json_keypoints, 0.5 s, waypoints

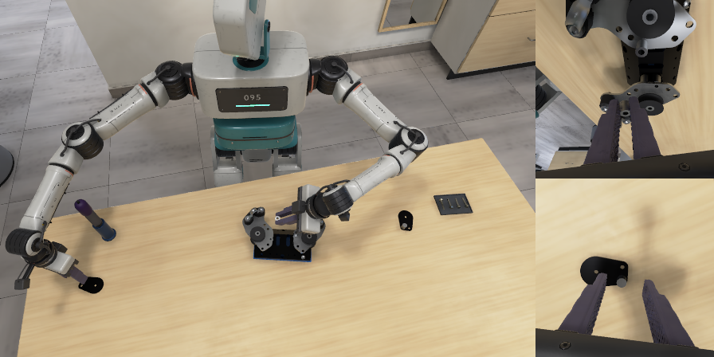R 538 -562 57, 1 0 -100, -34 -94 0, 50. L 410 72 137, -23 -52 -82, 97 -9 -22, 14. Base. Camera 892 23 1114, -54 1 -84, 4 100 -1
{"right": {"points": [537.7, -561.8, 176.7, 550.3, -529.3, 56.6, 526.5, -595.0, 56.7]}, "left": {"points": [438.0, 134.1, 235.4, 426.3, 70.5, 132.9, 393.4, 73.6, 140.3]}, "base": [0.0, 0.0, 0.000]}

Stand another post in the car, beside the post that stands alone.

{"right": {"points": [537.8, -561.7, 176.7, 550.4, -529.2, 56.7, 526.6, -594.9, 56.8]}, "left": {"points": [469.8, 111.1, 202.7, 458.0, 47.8, 100.9, 438.7, 54.5, 101.1]}, "base": [0.1, 0.0, 0.000]}
